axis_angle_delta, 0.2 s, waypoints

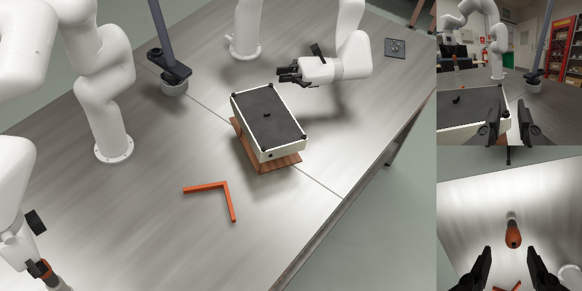R 340 -718 246, 0 0 -100, -99 16 0, 55. L 346 175 151, -64 -77 1, -77 64 0, 27. Camera 857 -725 1065, -41 46 -79, 75 67 0

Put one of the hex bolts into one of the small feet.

right position: 0.0 0.0 0.1; rotation: 0.85 0.09 0.52 0.4
left position: 1.8 7.7 0.5; rotation: 0.55 -0.33 0.77 21.1; gripper: 3.2
